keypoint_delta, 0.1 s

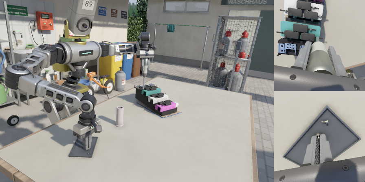R -187 509 701, -4 100 4, -56 0 -83, 5. L 75 258 1237, 10 98 -16, -86 0 -52, 34. Base. Camera 526, 2 32 95, 100 -7 0

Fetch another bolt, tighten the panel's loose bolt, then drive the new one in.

R503501499502499503497499495 L501509500508499505491500494 B500500500
